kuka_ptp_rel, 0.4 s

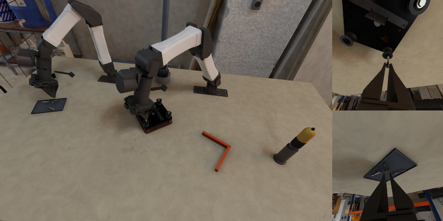R joints -47 1 123 29 76 -25, 304 -529 45, 47 -16 -87, 32 95 0, 11. L joints 41 35 63 64 91 1, 406 4 100, 24 -19 -95, 64 77 1, 10. Camera 841 160 618, -68 -11 -73, -17 99 1

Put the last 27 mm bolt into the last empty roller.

R: PTP_REL {A1 -0.03, A2 0.07, A3 0.34, A4 -0.98, A5 0.12, A6 -0.54}
L: GRIP(0.5)
